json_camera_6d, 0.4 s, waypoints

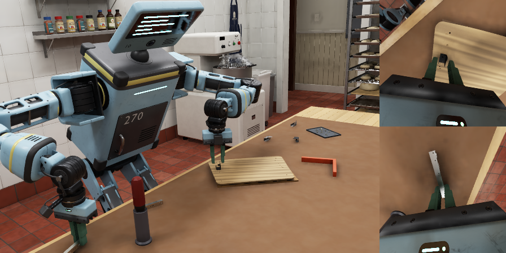R -308 319 1012, 6 96 29, -92 -5 38, 10. L 111 131 1421, 5 96 29, 100 -7 3, 27. Base. Camera 1352, -6 -96 -29
{"right": {"position": [-0.308, 0.319, 1.012], "rotation": [-0.376, 0.291, -0.880, -0.925, -0.055, 0.377], "gripper": 0.010}, "left": {"position": [0.111, 0.131, 1.421], "rotation": [-0.052, -0.284, 0.957, 0.997, -0.067, 0.034], "gripper": 0.027}, "base": [0.000, 0.000, 0.000]}

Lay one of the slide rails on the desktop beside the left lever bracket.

{"right": {"position": [-0.297, 0.275, 1.006], "rotation": [-0.399, 0.326, -0.857, -0.911, -0.036, 0.411], "gripper": 0.000}, "left": {"position": [0.100, 0.107, 1.395], "rotation": [0.072, -0.226, 0.971, 0.991, -0.094, -0.095], "gripper": 0.026}, "base": [0.000, 0.000, 0.000]}
